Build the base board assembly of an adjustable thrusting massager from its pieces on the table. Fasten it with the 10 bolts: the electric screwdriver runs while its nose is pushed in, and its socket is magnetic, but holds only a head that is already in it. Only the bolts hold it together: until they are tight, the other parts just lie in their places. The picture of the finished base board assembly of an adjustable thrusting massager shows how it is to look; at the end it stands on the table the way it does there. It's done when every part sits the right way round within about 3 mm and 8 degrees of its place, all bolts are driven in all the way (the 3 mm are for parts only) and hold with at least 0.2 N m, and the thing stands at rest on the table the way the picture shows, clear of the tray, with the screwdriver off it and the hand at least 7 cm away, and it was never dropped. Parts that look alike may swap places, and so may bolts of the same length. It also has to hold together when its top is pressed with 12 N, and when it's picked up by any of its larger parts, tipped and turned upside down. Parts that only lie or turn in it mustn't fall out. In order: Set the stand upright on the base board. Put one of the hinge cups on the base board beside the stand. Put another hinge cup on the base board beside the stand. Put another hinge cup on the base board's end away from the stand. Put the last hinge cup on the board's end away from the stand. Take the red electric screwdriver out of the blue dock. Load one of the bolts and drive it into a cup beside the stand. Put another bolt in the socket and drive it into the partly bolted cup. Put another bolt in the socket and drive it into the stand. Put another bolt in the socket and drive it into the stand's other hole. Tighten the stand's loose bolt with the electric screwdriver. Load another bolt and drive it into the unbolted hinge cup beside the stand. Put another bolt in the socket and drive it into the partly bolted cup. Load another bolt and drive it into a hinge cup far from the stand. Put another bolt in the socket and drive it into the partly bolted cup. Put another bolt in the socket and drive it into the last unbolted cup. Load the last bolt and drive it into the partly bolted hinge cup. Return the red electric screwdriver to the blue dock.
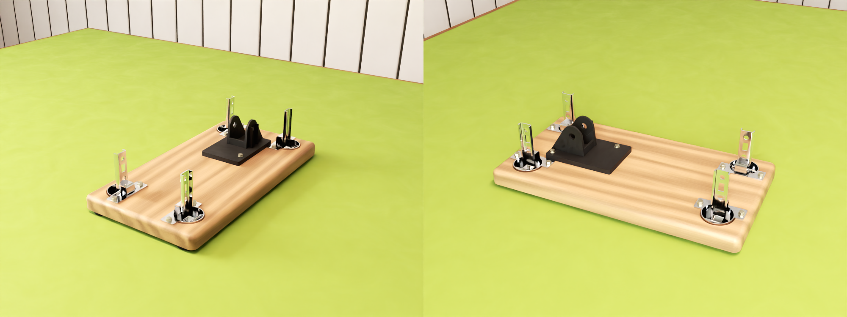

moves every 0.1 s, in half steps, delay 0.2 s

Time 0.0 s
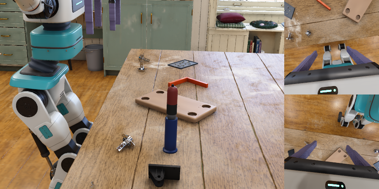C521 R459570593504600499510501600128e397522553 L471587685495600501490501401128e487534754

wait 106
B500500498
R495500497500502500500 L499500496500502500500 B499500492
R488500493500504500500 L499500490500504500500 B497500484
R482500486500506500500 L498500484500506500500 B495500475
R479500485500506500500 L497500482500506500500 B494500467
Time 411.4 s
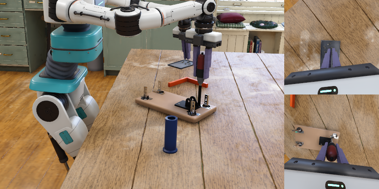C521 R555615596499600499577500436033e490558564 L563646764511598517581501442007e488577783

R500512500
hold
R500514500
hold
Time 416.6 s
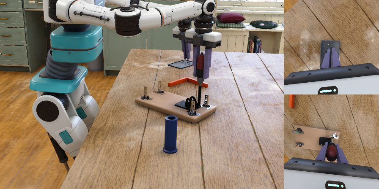C521 R555615596499600499576500435033e490558564 L563646764511598517581501442007e488577783

hold
hold
hold
hold
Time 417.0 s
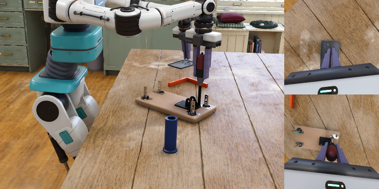C521 R555615596499600499576500435033e490558564 L563646764511598517581501442007e488577783

hold
hold
hold
hold
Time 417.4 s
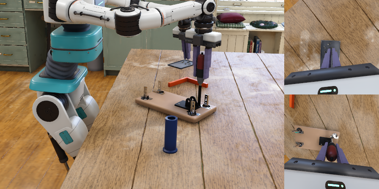C521 R555615596499600499576500435033e490558564 L563646764511598517581501442007e488577783

hold
hold
hold
hold
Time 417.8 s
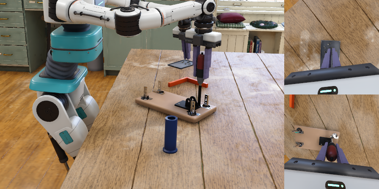C521 R555615596499600499576500435033e490558564 L563646764511598517581501442007e488577783

hold
R500510500
R498478501
R498438501
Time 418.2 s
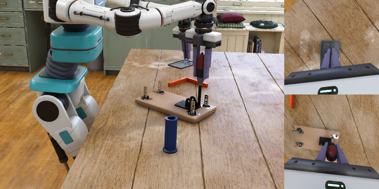C521 R555615596499600499576500435033e490558564 L563646764511598517581501442007e488577783

R498440501
R499470502
hold
hold
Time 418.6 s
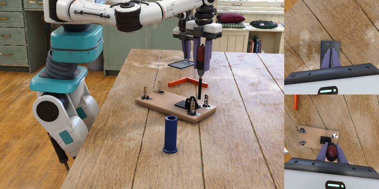C521 R555606596499600499576500435033e490554564 L563646764511598517581501442007e488577783

hold
hold
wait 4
R500492500
R502482499
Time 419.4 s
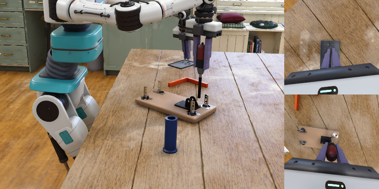C521 R555606597499600499576500435033e490554564 L563646764511598517581501442007e488577783

R502466501
R499454502
R486456502
R469466502
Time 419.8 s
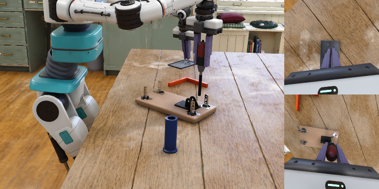C521 R555602597499600499576501435033e490552565 L563646764511598517581501442007e488577783

R448484505e472492464
R428504509
R427518507
R443526504
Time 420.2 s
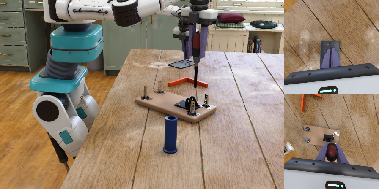C521 R549595598499600499576500435033e487549560 L563646764511598517581501442007e488577783

R466534503
R485542500
R496542499501500502500
R499540498
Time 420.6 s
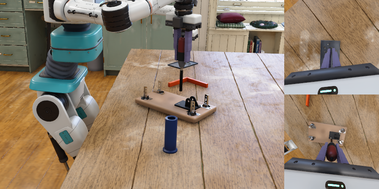C521 R536601599499600499576500435033e480553553 L563646764511598517581501442007e488577783

R500532500
R498520501
R500508500
R500502500
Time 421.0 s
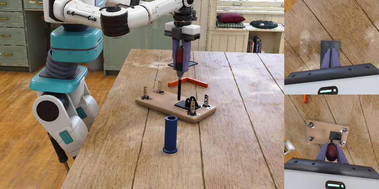C521 R536610598498600499576501435033e479557552 L563646764511598517581501442007e488577783

hold
hold
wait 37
R501504502
R501510504502500499500
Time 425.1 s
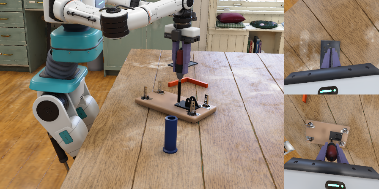C521 R536611598498600499576501435033e479557552 L563646764511598517581501442007e488577783

R501516502
R500518500
R500518500
R500516500
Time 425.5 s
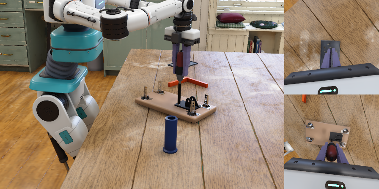C521 R536613599499600500576501435033e479558552 L563646764511598517581501442007e488577783

hold
hold
hold
hold
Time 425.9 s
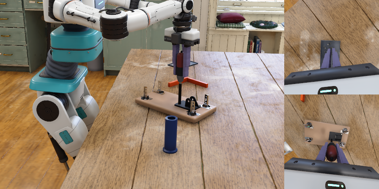C521 R536614598499600499576500435033e479558552 L563646764511598517581501442007e488577783

R501510502
hold
R500508500
R500510500
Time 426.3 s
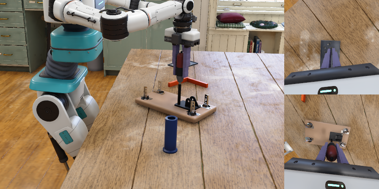C521 R536614599499600500576501435033e479559552 L563646764511598517581501442007e488577783

hold
R500510500
hold
R501512502
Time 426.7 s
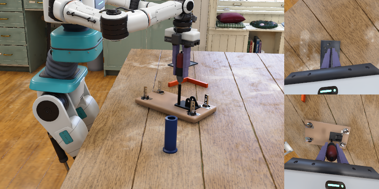C521 R536615599499600500576501435033e479559552 L563646764511598517581501442007e488577783

hold
hold
hold
R500510500
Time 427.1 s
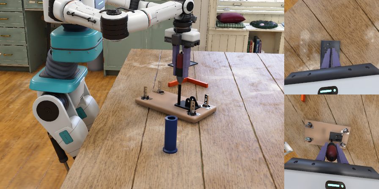C521 R536615599499600499576501435033e479559552 L563646764511598517581501442007e488577783

hold
hold
R500512500
hold
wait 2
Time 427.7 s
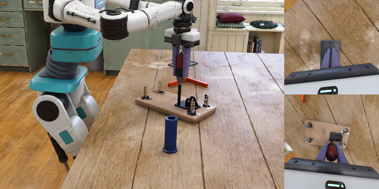C521 R536615599499600500576501435033e479559552 L563646764511598517581501442007e488577783

hold
hold
Re499532504
hold
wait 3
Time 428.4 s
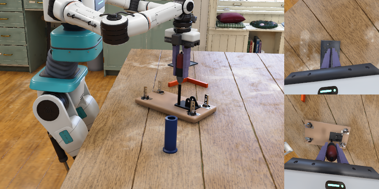C521 R536615599499600500576501435033e479562553 L563646764511598517581501442007e488576783

hold
hold
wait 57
R500490500 L500504500
R500450500 L500508500
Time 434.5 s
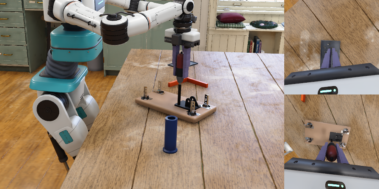C521 R536615599499600500576501435033e479562553 L563646764511598517581501442007e488576783

R500434500 L499514498
R500454500 L497520497
L498522499
L499518498502502499500
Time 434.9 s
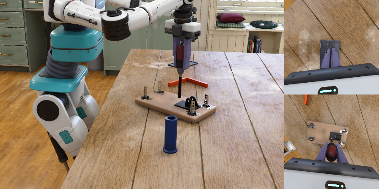C521 R536605599499600500576501435033e480559553 L563648764511598517581501442007e488577783

L499514498
L499510498
hold
hold
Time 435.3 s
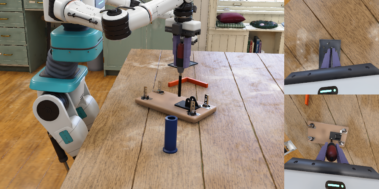C521 R536605599499600500576501435033e480558553 L563652764512598518581501441007e488578782

L500502500500500500503
L500502500500500500503
L500500500498500501503
L499500498498500501503
L497500497500500500497
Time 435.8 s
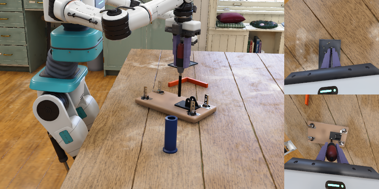C521 R536605599499600500576501435033e480558553 L563652764512598518581501441007e488579782

L497500495498500501500
L497500495
L497500495497500503500
L497502495497500503500
